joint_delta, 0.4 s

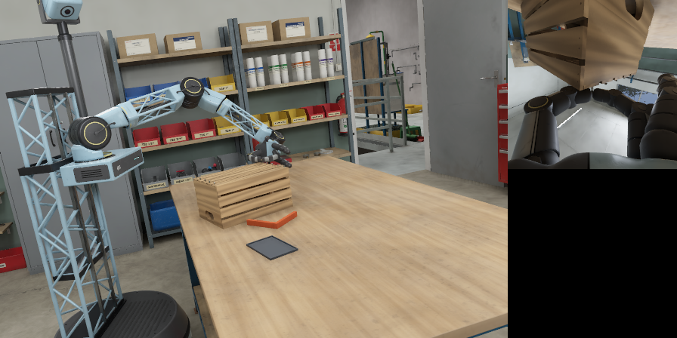R joints -45 74 -34 71 -32 94 40, 732 95 934, -19 -98 -11, 98 -19 -5, 0, tips 0 -13 158, 30 115 165, 0 10 160, -30 114 165. Torso joints 505. Base. Camera 860 -1593 1250, -10 97 -20, 99 7 -13

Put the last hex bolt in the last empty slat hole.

R500503501498501500501501t500501500i500500499m500498498r500500500 B500500500
